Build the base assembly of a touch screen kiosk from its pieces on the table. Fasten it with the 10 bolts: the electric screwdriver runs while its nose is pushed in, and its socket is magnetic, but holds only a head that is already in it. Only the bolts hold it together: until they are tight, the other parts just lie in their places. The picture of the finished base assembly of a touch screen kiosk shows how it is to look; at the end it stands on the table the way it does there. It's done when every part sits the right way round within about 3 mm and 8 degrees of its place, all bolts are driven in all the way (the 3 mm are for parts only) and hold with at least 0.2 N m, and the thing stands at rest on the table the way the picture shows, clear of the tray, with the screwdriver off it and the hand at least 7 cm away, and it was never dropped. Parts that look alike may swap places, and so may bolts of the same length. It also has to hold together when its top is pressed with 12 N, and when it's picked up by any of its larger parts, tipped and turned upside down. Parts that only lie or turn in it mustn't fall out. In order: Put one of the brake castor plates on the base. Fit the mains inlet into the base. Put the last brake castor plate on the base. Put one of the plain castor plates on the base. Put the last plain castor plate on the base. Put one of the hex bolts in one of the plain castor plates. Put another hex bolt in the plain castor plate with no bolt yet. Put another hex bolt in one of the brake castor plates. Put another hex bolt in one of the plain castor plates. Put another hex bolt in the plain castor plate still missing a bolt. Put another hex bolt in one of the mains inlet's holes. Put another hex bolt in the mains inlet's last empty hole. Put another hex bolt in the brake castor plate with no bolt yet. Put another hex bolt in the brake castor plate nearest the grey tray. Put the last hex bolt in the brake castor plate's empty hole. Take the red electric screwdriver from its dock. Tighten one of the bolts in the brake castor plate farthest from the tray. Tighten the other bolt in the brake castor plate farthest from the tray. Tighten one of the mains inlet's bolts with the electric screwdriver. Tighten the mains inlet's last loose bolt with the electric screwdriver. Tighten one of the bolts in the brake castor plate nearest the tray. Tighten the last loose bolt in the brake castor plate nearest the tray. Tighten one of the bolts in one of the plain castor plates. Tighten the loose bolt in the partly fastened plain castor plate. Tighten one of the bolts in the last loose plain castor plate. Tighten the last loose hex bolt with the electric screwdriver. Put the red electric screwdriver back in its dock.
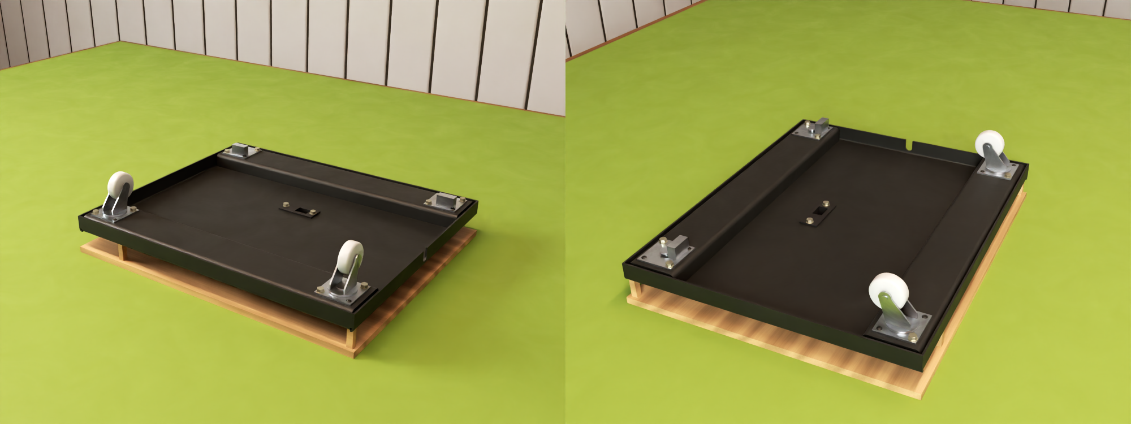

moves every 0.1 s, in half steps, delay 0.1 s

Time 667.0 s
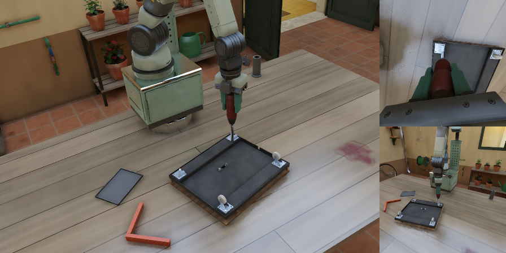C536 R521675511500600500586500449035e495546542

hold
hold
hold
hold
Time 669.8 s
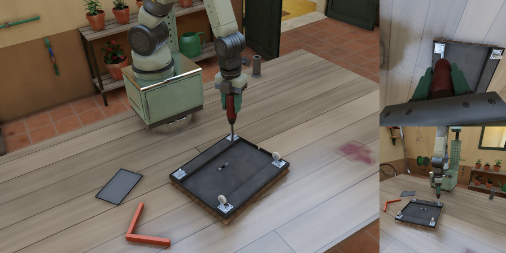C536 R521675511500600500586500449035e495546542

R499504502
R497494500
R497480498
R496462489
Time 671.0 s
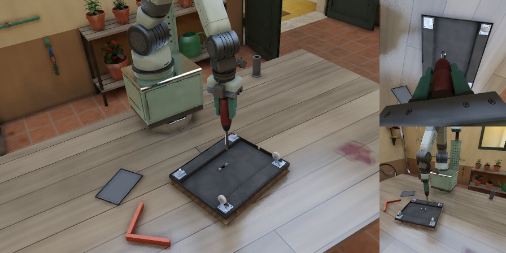C536 R514667485501600500586500449035e490547531

R494520485499500502500
R497510498
hold
hold
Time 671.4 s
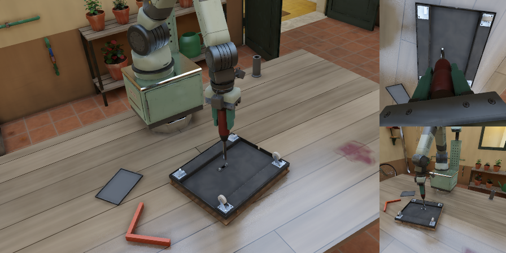C536 R513671482500600500586500449035e492549529

hold
R500498500
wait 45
R500500500
R500508503
R502516504
R501520506
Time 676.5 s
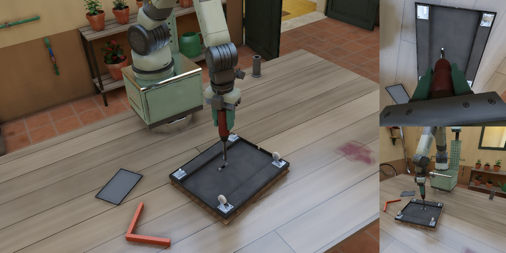C536 R513672482500600499586500449035e493550529

R501518506
R500512503
R499508502
R498504499
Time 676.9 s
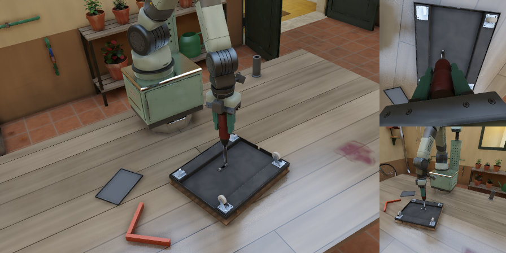C536 R513676483500600499586500449035e494551527

R498502499
hold
R500500500
R498500499
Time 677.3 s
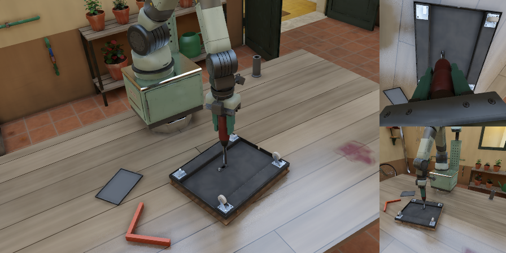C536 R513677483500600500586500449035e494552527

hold
hold
R498498499
R498496499
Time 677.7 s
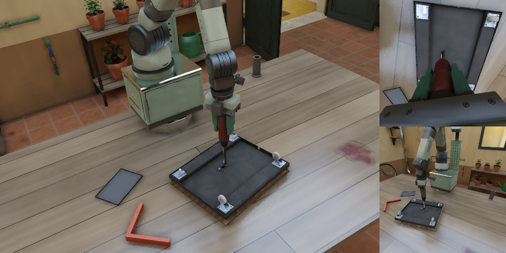C536 R512677483500600500586500449035e494552526

hold
R502494501
R503496502
R506496502
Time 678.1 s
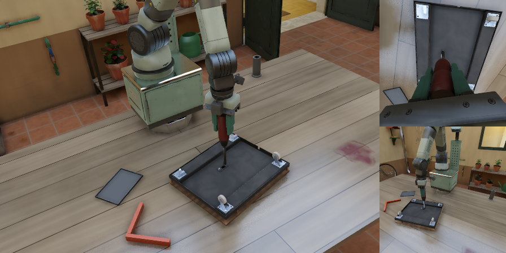C536 R512676483500600500586500449035e494551527

R504498501
hold
hold
hold
hold
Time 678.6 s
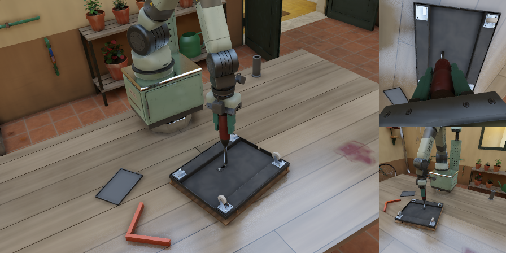C536 R513676483500600500586500449035e494551527

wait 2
R502502501
R502506501
R500510500
R500510500
R499510502
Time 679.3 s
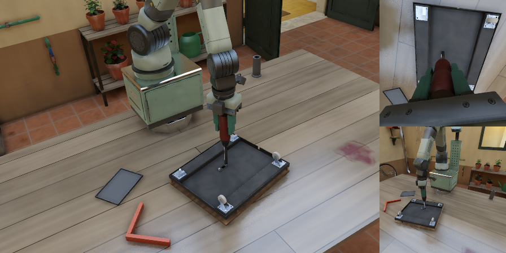C536 R513677483500600500586500449035e495552526

hold
R502504501501500498500
R502506501
hold
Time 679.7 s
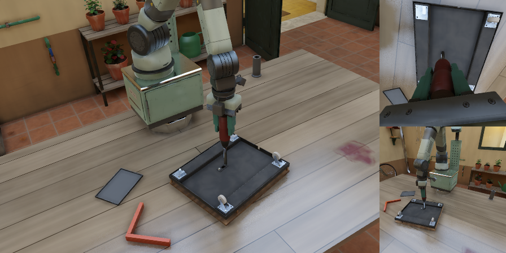C536 R513677483499600500586501448035e495552527

hold
R502508501
hold
hold
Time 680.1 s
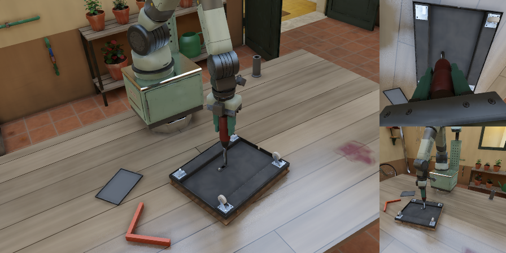C536 R513678483499600500586501448035e495552526

hold
hold
hold
R500508503
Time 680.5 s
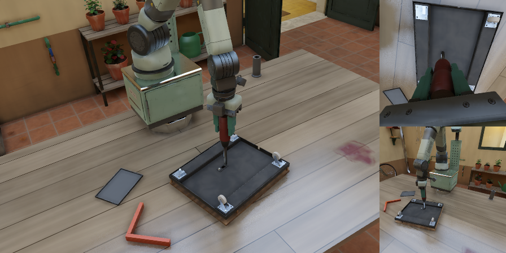C536 R513678483499600500586501449035e495552526

hold
hold
hold
hold
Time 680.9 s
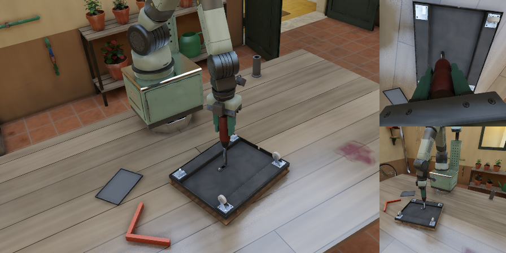C536 R513678483499600499586500449035e495552526

hold
hold
hold
hold
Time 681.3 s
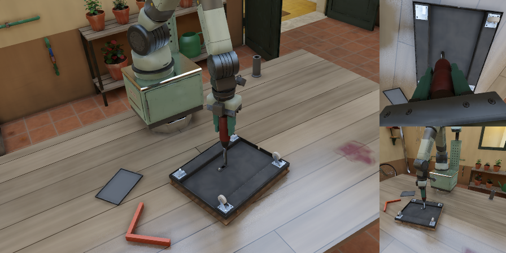C536 R513678483499600499586500448035e495552526

hold
hold
hold
hold
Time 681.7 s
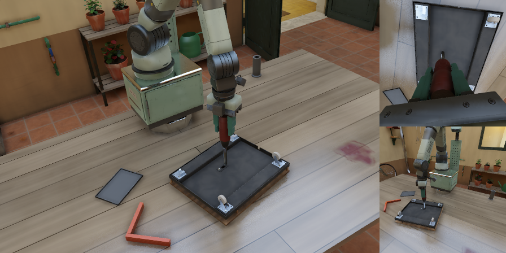C536 R513678483499600499586500448035e495552526

hold
hold
hold
hold
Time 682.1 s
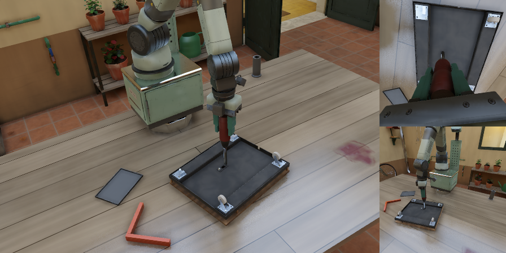C536 R513678483499600499586500448035e495552526

hold
hold
hold
hold
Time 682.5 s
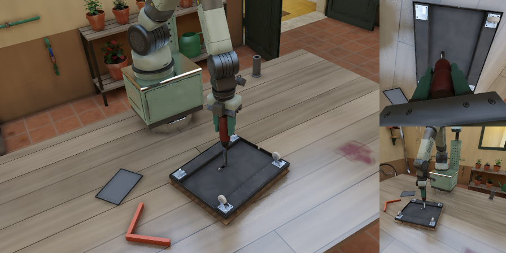C536 R513678483499600499586500448035e495552526

hold
hold
hold
hold
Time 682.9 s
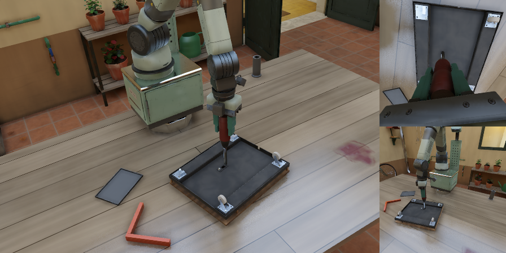C536 R513678483499600499586500448035e495552526

hold
hold
hold
hold
